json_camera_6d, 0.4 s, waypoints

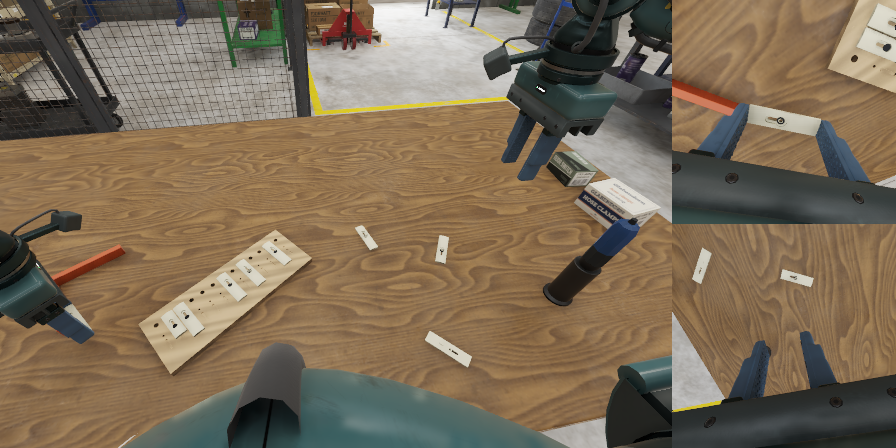R 268 -89 430, 0 69 72, -14 -71 69, 34. L -403 143 447, 1 70 71, 80 42 -43, 72. Base. Camera 491, 0 -69 -72
{"right": {"position": [0.268, -0.089, 0.430], "rotation": [-0.990, 0.098, -0.098, -0.139, -0.712, 0.688], "gripper": 0.034}, "left": {"position": [-0.403, 0.143, 0.447], "rotation": [0.604, -0.574, 0.553, 0.797, 0.422, -0.432], "gripper": 0.072}, "base": [0.000, 0.000, 0.000]}

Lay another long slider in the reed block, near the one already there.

{"right": {"position": [0.268, -0.089, 0.430], "rotation": [-0.990, 0.097, -0.098, -0.138, -0.713, 0.688], "gripper": 0.034}, "left": {"position": [-0.255, 0.105, 0.490], "rotation": [0.661, -0.544, 0.517, 0.750, 0.473, -0.461], "gripper": 0.068}, "base": [0.000, 0.000, 0.000]}
